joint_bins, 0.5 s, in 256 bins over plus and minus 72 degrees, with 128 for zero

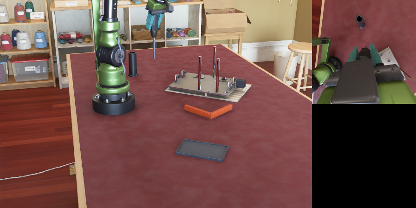R joints -40 -1 -3 107 -131 -85 116, 220 272 264, -19 34 -92, 88 48 -1, 37. Camera -162 -1522 617, 20 91 -37, 98 -22 -1

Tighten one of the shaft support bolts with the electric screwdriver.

143 125 116 142 122 146 128 55
